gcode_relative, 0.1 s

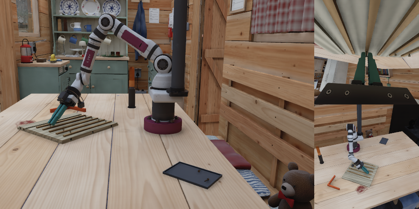R 473 13 801, 47 56 -68, -74 67 3, 6. Camera 188 1221 1149, -13 -97 -22, -99 12 2

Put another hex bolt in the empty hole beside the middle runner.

G91 G1 X0.0 Y0.0 Z-1.4 A0.0 B0.0 C0.0 S0.1
